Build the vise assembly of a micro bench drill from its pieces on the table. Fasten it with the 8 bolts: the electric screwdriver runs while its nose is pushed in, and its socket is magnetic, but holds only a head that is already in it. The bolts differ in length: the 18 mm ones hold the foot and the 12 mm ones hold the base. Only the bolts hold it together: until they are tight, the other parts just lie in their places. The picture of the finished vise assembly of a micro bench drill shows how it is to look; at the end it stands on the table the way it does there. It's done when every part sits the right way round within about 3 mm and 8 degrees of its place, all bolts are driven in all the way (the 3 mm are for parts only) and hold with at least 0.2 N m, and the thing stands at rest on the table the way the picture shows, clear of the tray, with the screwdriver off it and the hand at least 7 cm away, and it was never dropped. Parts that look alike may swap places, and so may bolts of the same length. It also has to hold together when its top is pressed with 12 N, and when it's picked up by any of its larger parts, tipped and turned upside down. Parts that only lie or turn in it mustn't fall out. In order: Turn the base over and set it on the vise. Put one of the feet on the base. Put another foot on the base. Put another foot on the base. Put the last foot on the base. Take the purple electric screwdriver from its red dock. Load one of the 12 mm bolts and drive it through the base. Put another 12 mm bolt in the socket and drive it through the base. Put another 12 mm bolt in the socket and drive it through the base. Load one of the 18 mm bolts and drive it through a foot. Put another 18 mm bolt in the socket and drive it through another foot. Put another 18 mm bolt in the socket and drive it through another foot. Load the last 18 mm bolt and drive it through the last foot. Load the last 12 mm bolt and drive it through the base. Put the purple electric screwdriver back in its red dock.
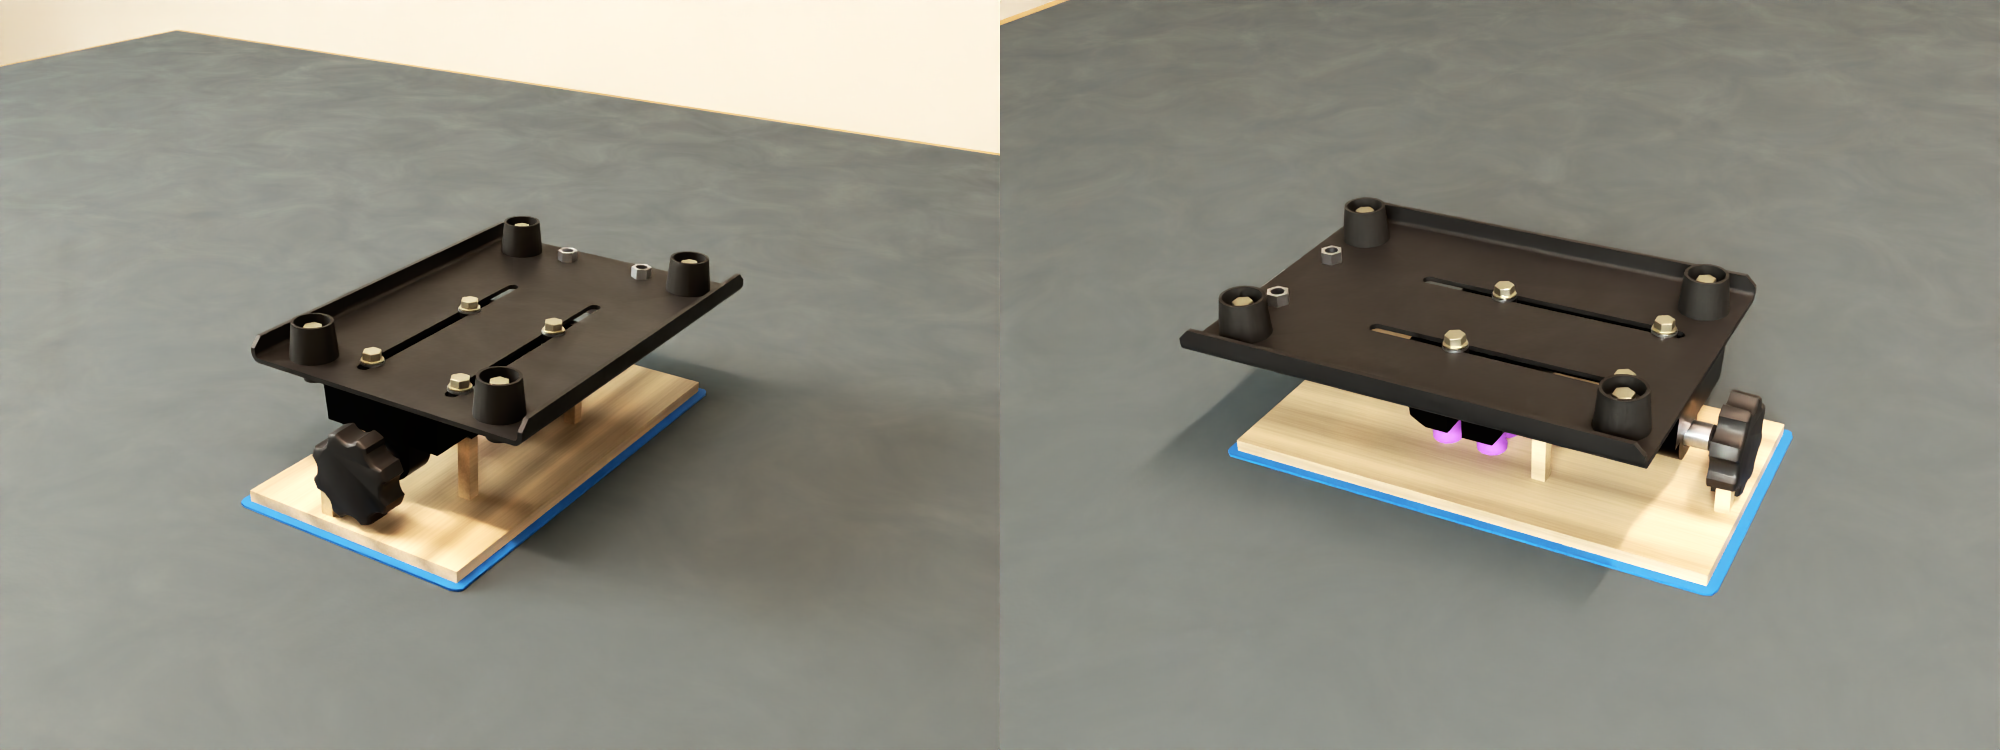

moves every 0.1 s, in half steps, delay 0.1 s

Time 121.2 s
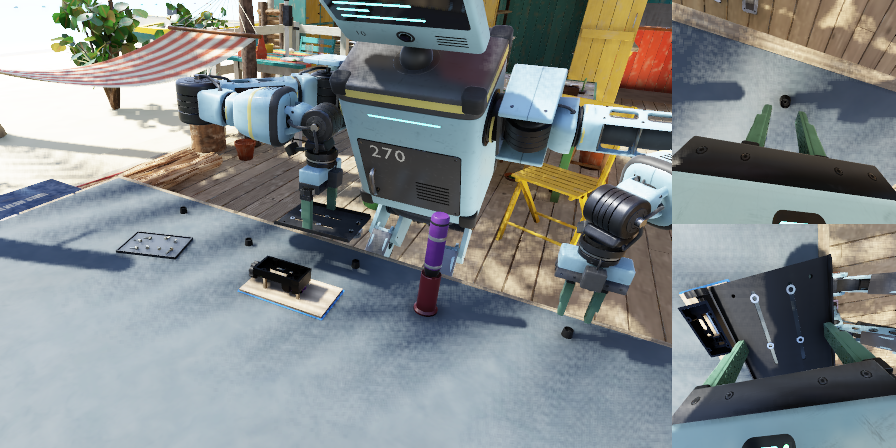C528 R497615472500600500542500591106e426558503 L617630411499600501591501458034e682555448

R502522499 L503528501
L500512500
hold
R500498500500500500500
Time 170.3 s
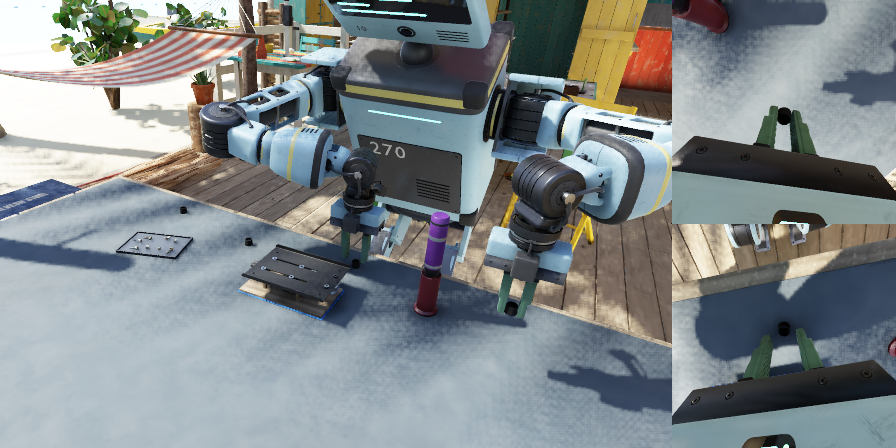C528 R517634463500600499591500458034e444568484 L575610389500600500591500458018e648551414

Le495470503
R499494498500500500500
hold
hold
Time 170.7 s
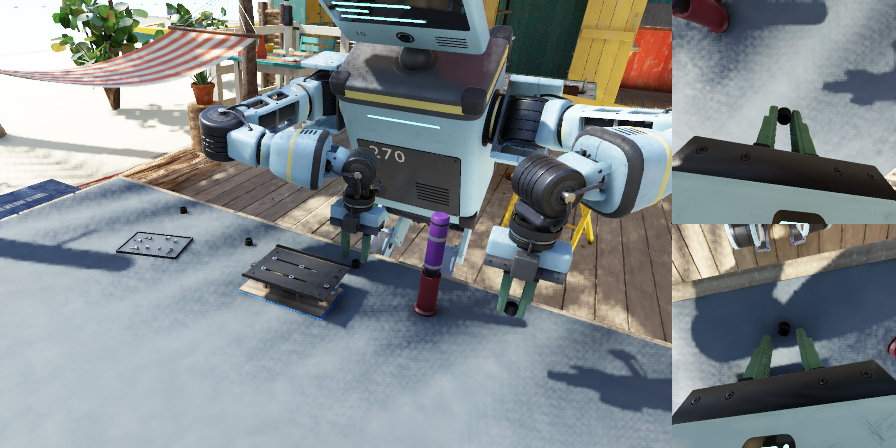C528 R517634463500600499591500458034e443570484 L575610389500600500591500458018e648545415

hold
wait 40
L488498500
L464494504
L438492506e446480477
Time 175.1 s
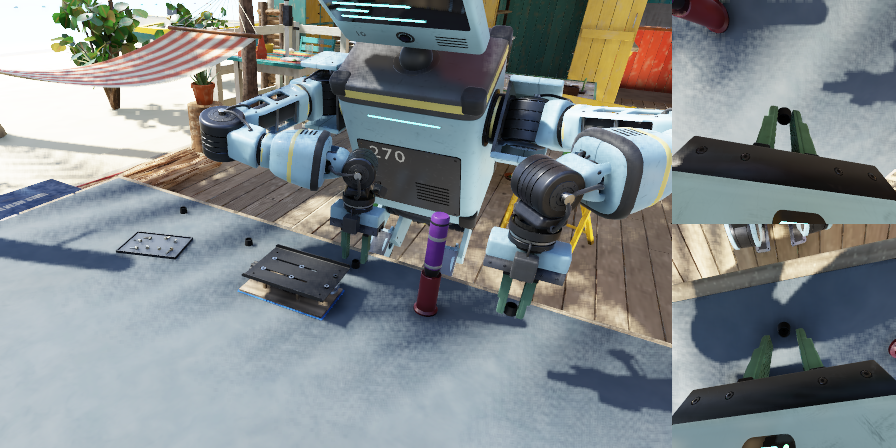C528 R517635463500600500591500458034e443570484 L574610389500600500591500458018e647545414

L417488507
L405486507
L403490511499502498500e409484479
L401488512
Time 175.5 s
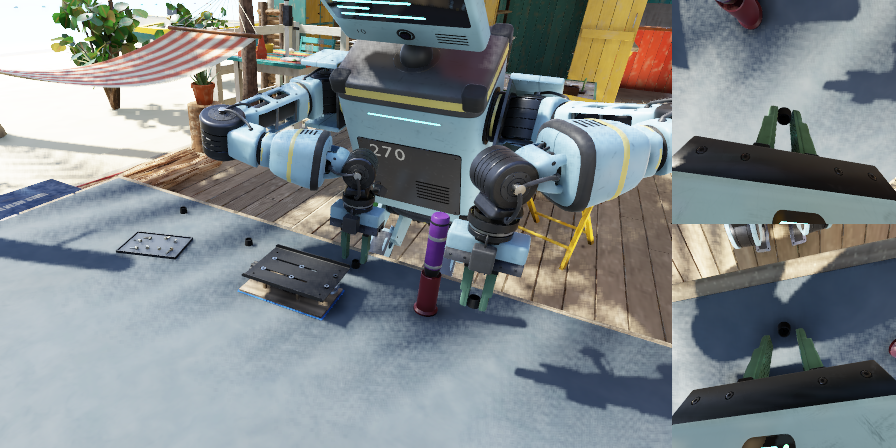C528 R517635463500600500591500458034e443570484 L558608391500600501591500458018e632541409

L402486517
L404490525e411488494
L406502535
L412508544
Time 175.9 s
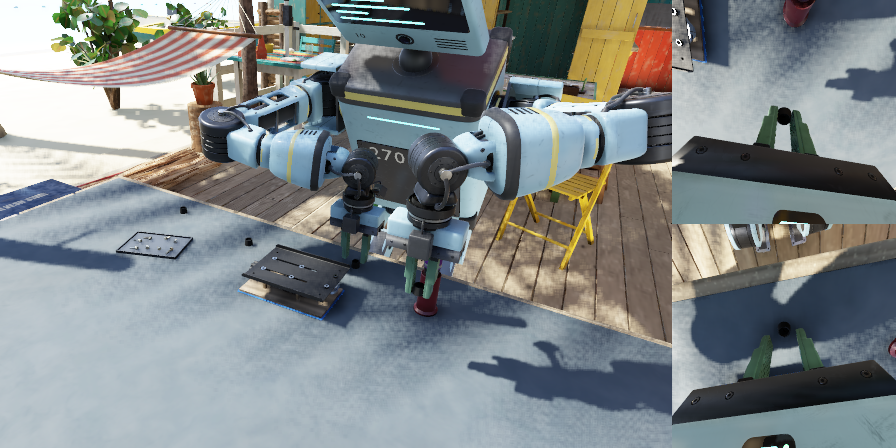C528 R517635463500600500591500458034e443571484 L536605395501600500590499457018e611538406

L417514552e420502508
Re500494500 L419518556
L421520559
L423526558
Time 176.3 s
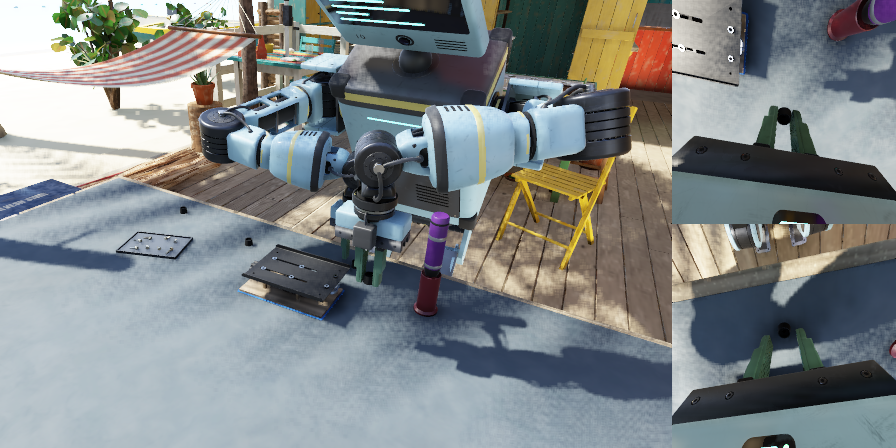C528 R517635464500600500591500458034e443571484 L517608406501600500590499457018e592538408

L430538554
L441538542
L457544529
L475542516
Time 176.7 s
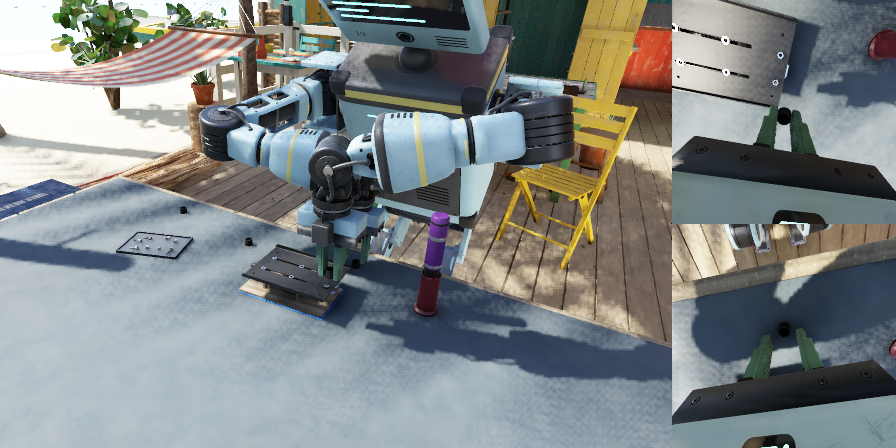C528 R517635463500600500591500458034e443570484 L502615417501600500590499457018e577543412

L490538506e486514504
L498526501
L500510500
hold
